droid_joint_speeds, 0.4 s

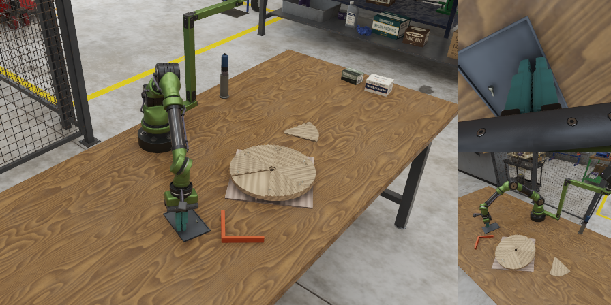R joints 29 47 -6 83 -13 52 164, 431 -302 18, 5 -12 -99, -52 -85 7, 6. Camera 1272 -1065 1079, -53 63 -57, 76 65 2

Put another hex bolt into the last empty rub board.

[-0.08, -0.20, -0.03, 0.16, 0.15, 0.01, -0.28, 0.94]
